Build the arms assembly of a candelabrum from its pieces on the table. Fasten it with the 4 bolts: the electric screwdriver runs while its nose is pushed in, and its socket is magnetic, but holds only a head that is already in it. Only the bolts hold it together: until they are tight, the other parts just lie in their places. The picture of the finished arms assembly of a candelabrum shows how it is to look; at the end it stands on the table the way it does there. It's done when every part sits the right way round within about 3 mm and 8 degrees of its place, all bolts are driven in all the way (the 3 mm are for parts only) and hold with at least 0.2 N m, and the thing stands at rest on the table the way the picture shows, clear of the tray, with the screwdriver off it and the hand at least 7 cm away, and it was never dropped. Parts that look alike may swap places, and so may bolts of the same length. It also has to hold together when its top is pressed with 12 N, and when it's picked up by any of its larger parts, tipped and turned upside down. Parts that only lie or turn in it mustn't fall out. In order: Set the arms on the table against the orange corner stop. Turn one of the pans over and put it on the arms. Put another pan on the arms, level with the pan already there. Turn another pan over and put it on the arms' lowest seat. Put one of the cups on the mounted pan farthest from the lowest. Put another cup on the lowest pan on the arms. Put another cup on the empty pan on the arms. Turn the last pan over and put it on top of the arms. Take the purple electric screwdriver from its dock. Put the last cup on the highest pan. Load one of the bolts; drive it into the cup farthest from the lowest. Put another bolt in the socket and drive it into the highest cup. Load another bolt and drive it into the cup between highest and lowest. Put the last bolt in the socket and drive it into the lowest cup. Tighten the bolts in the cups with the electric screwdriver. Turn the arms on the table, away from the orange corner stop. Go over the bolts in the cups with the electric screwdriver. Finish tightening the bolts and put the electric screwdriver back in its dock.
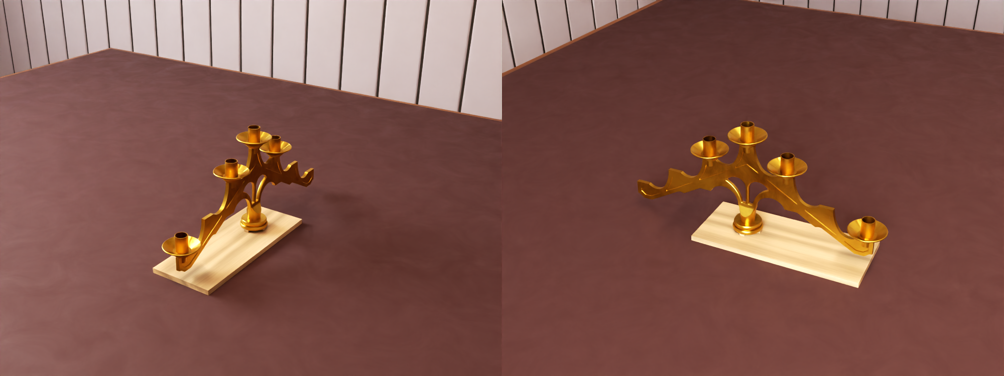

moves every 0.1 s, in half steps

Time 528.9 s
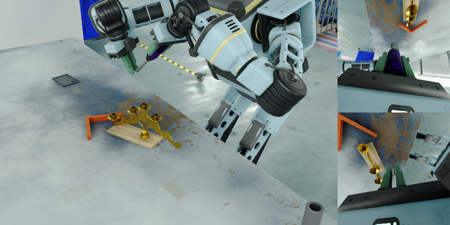C529 R469625544532595507555476580011e447601612 L489600523453570554420493440036e569602457

R492488501e495484504
R486480503
R484478503e494470506
R489480504
R494488502
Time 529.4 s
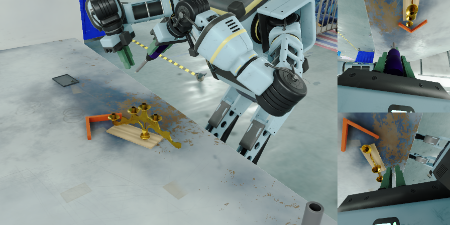C529 R466620544532595507555476580011e446596613 L489600523453570554420493440036e569602457

hold
hold
hold
hold
hold
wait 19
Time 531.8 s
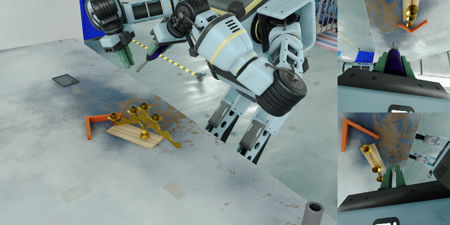C529 R466620544532595507555476580011e446596613 L489600523453570554420493440036e569602457

hold
hold
hold
hold
hold
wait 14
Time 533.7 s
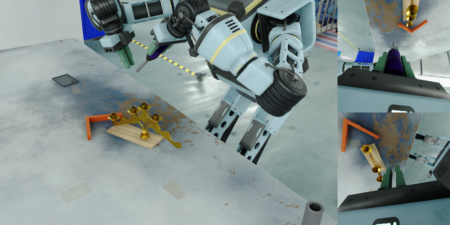C529 R466620544532595507555476580011e446596613 L489600523453570554420493440036e569602457

hold
hold
hold
hold
hold
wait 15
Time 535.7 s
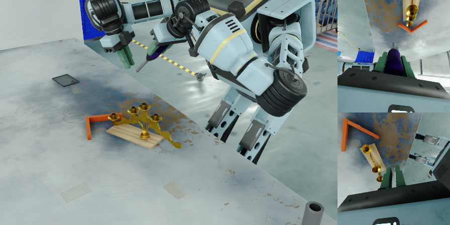C529 R466620544532595507555476580011e446596613 L489600523453570554420493440036e569602457

hold
hold
hold
hold
hold
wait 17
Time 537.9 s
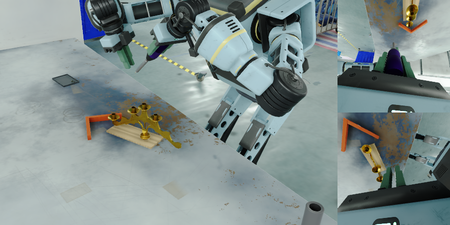C529 R466620544532595507555476580011e446596613 L489600523453570554420493440036e569602457

hold
hold
hold
hold
hold
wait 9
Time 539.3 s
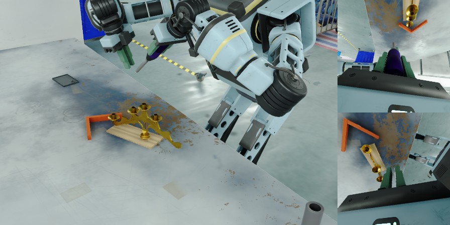C529 R466620544532595507555476580011e446596613 L489600523453570554420493440036e569602457

hold
hold
hold
hold
hold
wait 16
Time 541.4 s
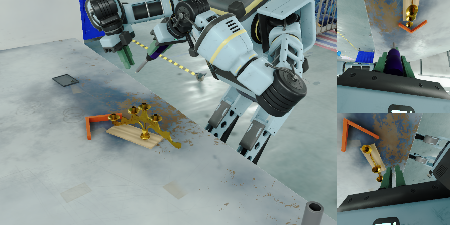C529 R466620544532595507555476580011e446596613 L489600523453570554420493440036e569602457

hold
hold
hold
hold
hold
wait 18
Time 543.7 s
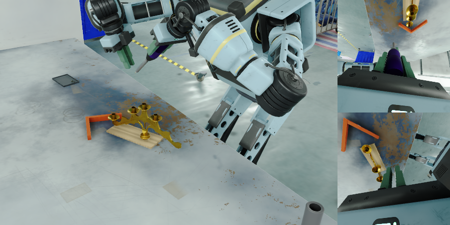C529 R466620544532595507555476580011e446596613 L489600523453570554420493440036e569602457

hold
R500500500500500500489
R499506503497496503500e497492509 L497500499499498496500
R497516503491488505500e492486522 L493502498495496491500
R493530504482474510500e488482534 L483506499489490480500
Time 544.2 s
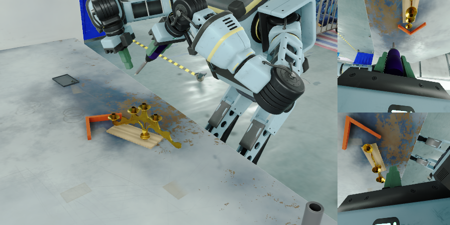C529 R465623545529596504550481585000e445594615 L488601522456574551421496439036e567601458

R489548506474460517500e487496542 L475510500484484470500
R488562502468446523500 L466510499479480463500
R491574497465438528500 L461510496473476458500
R492576490466434532500 L458510495469472458500
R495574485470432537500 L458510495468470460500e419436554
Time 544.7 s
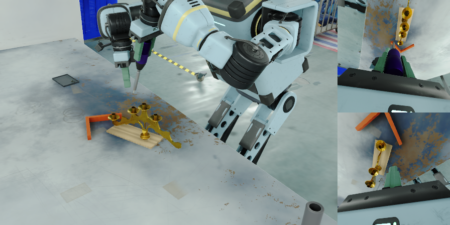C529 R463641543507598484497516599000e443600625 L478604521481595524437507422036e546588466

R499572477475434540500 L462510494469470464500e437426552
R504572469478434543500 L467508490471474470500e452420552
R509568463482436546500e508532493 L476504491477480480500e466436543
R516566459487438549500 L484504497485488488500e478462530
R521564455491444547500e511532469 L493502498491494492500
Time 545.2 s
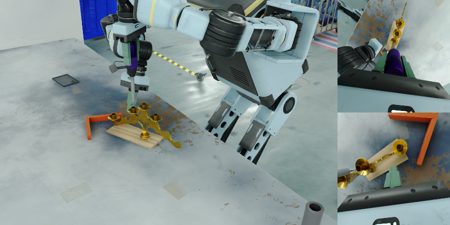C529 R466661534482592464434516573000e444610625 L471607519501600502455502411036e533572478

R520546451492450545500 Le496488508
R516538461497464535500
R511534477501480521500
R502510487497490511500
hold
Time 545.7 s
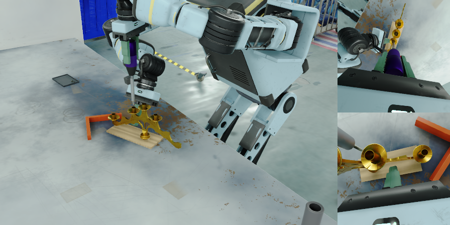C529 R470668526472585455416501554000e447612618 L471606519501600501455501411036e533570479

R501502502500500500500 L501498502
R500500500
hold
hold
hold
hold
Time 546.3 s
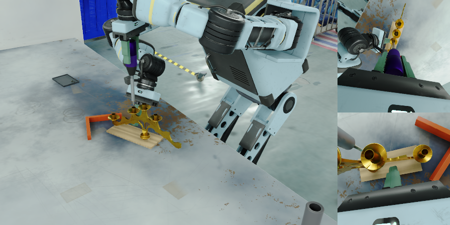C529 R470668526472585455416501554000e447613618 L471606519501600501455501411036e533570479

hold
hold
hold
hold
hold
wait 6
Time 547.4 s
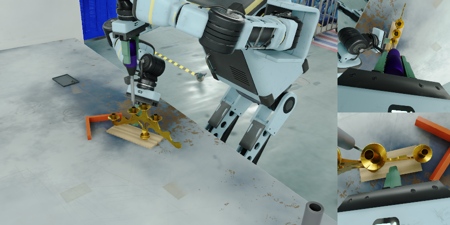C529 R470668526472585455416501555000e447613618 L471606519501600501455501411036e533570479

hold
hold
hold
hold
hold
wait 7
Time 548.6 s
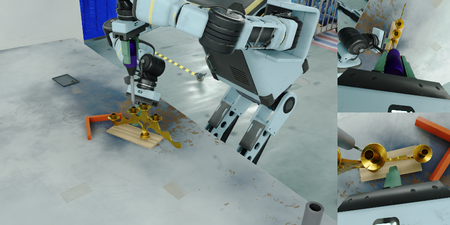C529 R470668526472585455416501555000e447613618 L471606519501600501455501411036e533570479

hold
hold
hold
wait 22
L500500500
R500502500 L500502500
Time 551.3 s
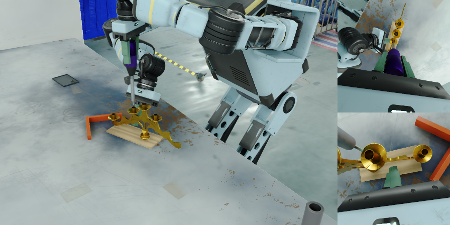C529 R470668526472585455416501555000e447613618 L471606519501600501455501411036e533570479

R497504499 L501506502
R497508497 L501512502
R497512497 L501518502
R495514497 L500520500
R497514499 L500516500
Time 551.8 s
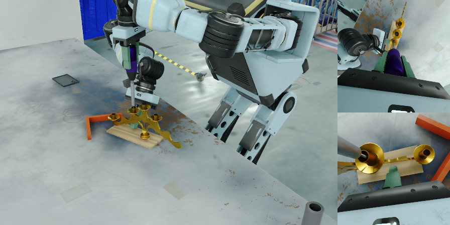C529 R469671526472585455416501555000e448614618 L471611520501600501455501411036e532573479

R500512500 L501510502
R500512500 L501504502
R500514500
R500516500 L499500498
hold
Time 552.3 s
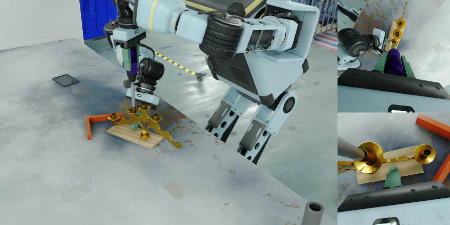C529 R469671526471584454416501554000e448615618 L471612520501600501455501411036e532574478

hold
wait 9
L497500497
hold
L499502498
L499502498
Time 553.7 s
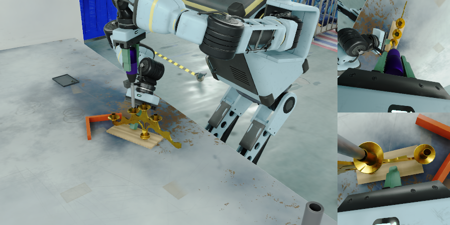C529 R469671526471584454416501554000e448615618 L471612520501600501455501411036e533574478

L497502499
L497502499
L499502498
L501502497
L500502500
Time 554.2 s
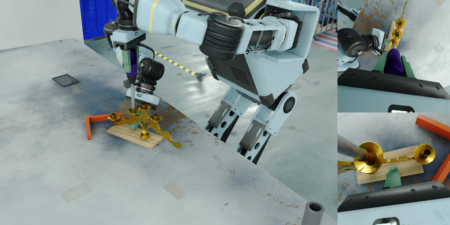C529 R469671526471584454416501554000e448615618 L471613520501600501455501411036e533574478

hold
L499502498
L499502496
hold
L497502499
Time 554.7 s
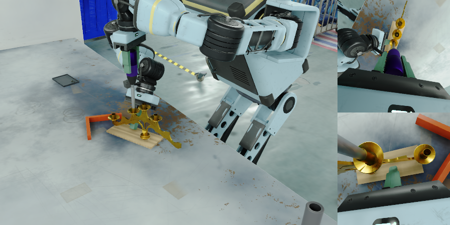C529 R469671526471584454416501554000e448615618 L471614520501600501455501411036e533575478

hold
L497502499
L498502501
hold
L499500498
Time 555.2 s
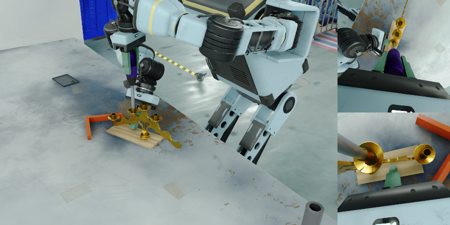C529 R469671526471584454416501554000e448615618 L471615520501600501455501411036e532575478

L499502496
L499502498
L500502500
L497502499
hold
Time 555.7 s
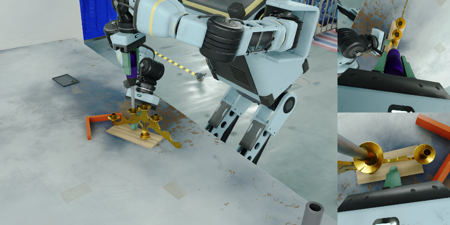C529 R469671526471584454416501554000e448615618 L471615520501600501455501411036e532576478

L499502498
hold
hold
L497502499
hold
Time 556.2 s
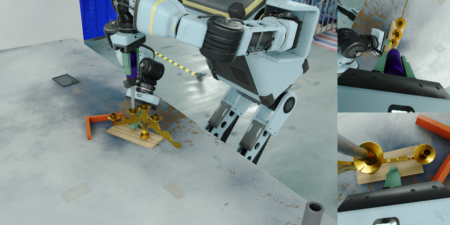C529 R469671526471584454416501554000e448615618 L471615520501600501455501411036e533576478

L499502498
hold
L499500498
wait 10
L497502499
L497506499
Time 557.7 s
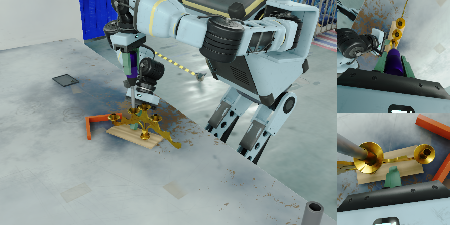C529 R469671526471584454416501554000e448615618 L471615520501600501455501411036e533576478

L499508498
L499510498
hold
hold
L497510499
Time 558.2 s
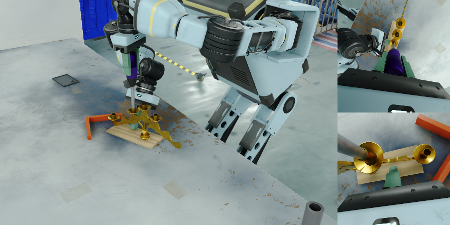C529 R469671526471584454416501554000e448615618 L471616520501600501455501411036e533576478

hold
hold
L499510498
hold
hold
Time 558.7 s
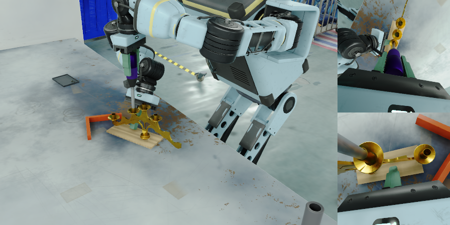C529 R469671526471584454416501554000e448615618 L471616520501600501455501411036e533576478

hold
hold
L499510498
hold
L497510499
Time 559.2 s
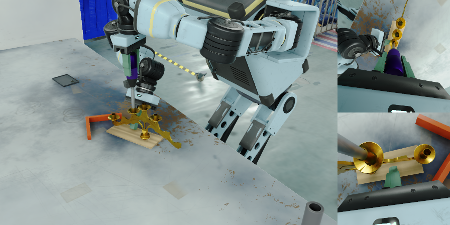C529 R469671526471584454416501554000e448615618 L471616520500600501455501411036e533576478

L497510499
hold
L499510498
hold
hold
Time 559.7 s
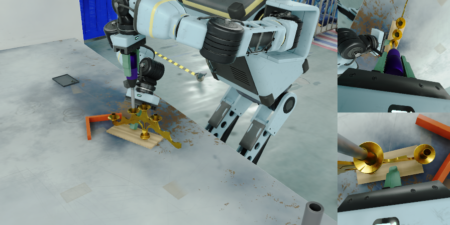C529 R469671526471584454416501554000e448615618 L471617520501600500455501411036e533576478

L497512499
hold
L499510498
hold
hold
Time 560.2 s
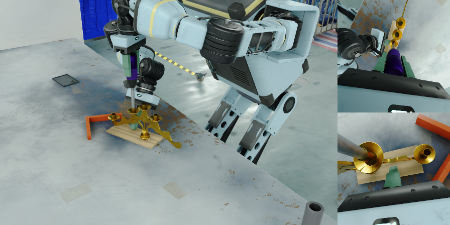C529 R469671526471584454416501554000e448615618 L471617520500600501455501411036e533577478

hold
hold
hold
hold
L497508499
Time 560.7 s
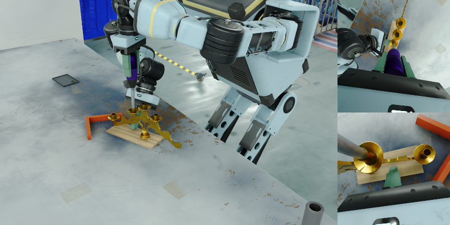C529 R469671526471584454416501554000e448615618 L471617520500600501455501411036e533577477

L497506499
L499500498
L499492498
L497482499
L497470499
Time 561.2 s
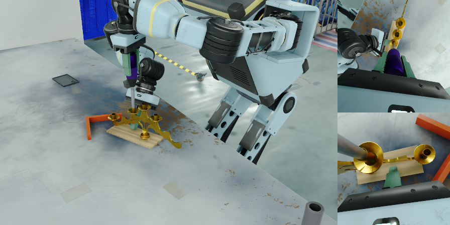C529 R469671526471584454416501554000e448615618 L471615520501600501455501411036e532576478

L499466498e503470503
L499476498e507468502
L499484496
L501494497
Le504492499
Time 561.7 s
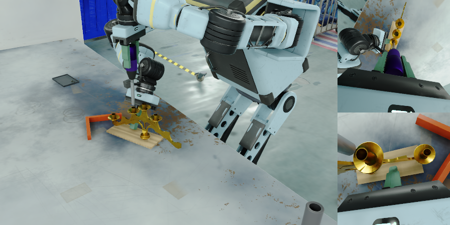C529 R469671526471584454416501554000e449614618 L471610519501600501455501411036e533571479

Re499512498
hold
hold
hold
hold
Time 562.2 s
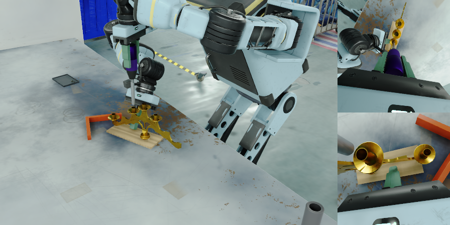C529 R469671526471584454416501554000e448615618 L471609519501600501455501411036e533570478

hold
hold
hold
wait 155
R501512502
R499506503
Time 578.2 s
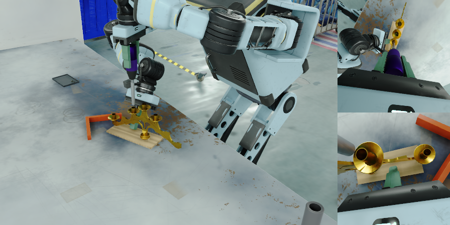C529 R469671525471584454416501554000e448615618 L471610519501600501455501411036e533571478

R499492511504498499500 L502498499505500503500e509496491
R497478522504496499514e489482518 L509494501511500509500
R487466536504490499509 L521488506521500518500e544514456
R475470557508482499500 L534486506532500527500
R457466567507474502500 L542468507544500536500
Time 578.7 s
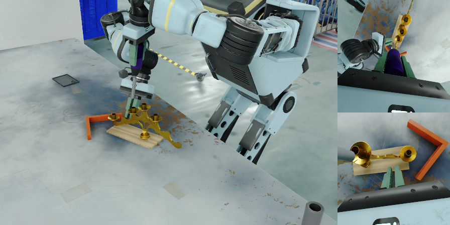C529 R464664535476587456411499545008e444608626 L476607520483597520454510412036e543574470

R451484580510470499500 L552474506549500539500
R444486586510468499500 L551472506547500539500e618554435
R443488589510468499500 L548472505544500538500
R443490589510468499500 L537476504535500528500
R440492585508466499500 L524486503523500518500
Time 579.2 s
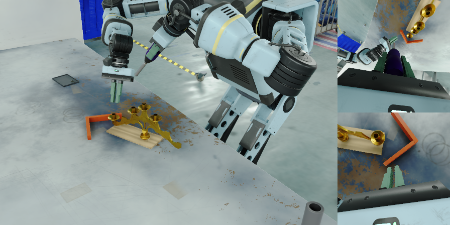C529 R449661559490590459401496516008e442598654 L488601522455573552448526419036e571587455

R439492582506466500500 L511492503511500509500
R437496584506466500500 L504496501
R439500582506466498500
R440502579506464498500
R442502580504464499500
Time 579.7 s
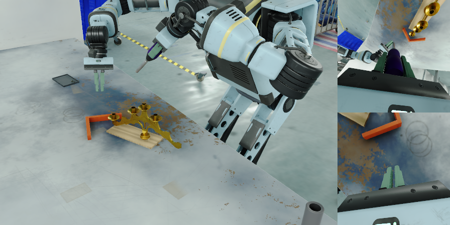C529 R433660579502592462401497487008e446594674 L489600522453570554448527419036e575589455

R442502587504464499500
R439502588504466499500
R437502582501466497500e508496518
R437504582499464498500
R437504584499464498500
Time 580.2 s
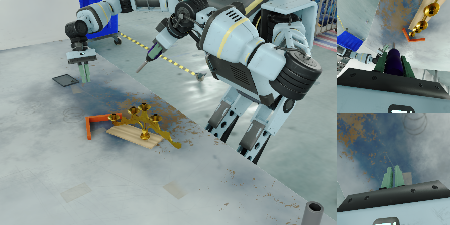C529 R415661602516593466411499455008e450594682 L489600522453570554448527419036e575590455

R438508586499466498500
R440518585499466496500
R444518580497466497500e485508475
R453516573497470497500 L500500500503500501500e504496499
R464510556497478499500
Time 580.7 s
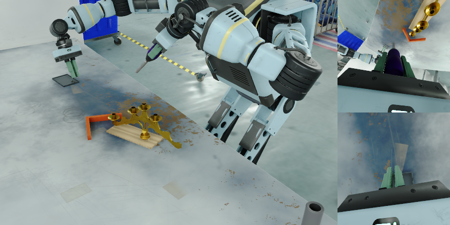C529 R398664626530591471430501429008e448596677 L489600522453569554448528419036e575590454

R476506535498484501500
R487506519
hold
hold
hold
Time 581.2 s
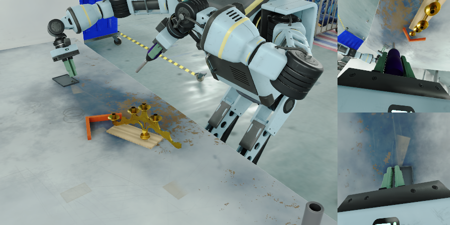C529 R396665629532591472433500425008e447597674 L489600522453569554448528419036e575589454

hold
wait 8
R500506500
R501514502
R501522502 L500498500
R500526500500502500500
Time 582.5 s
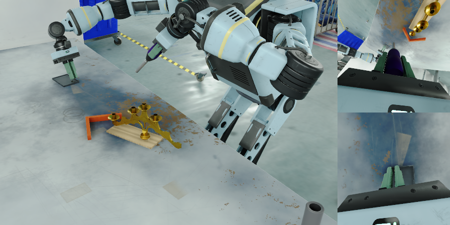C529 R396669630531591472433500426008e447599674 L489600522453569554448528419036e575589454

R500524500
R498518501
R498510501
R500504500
hold
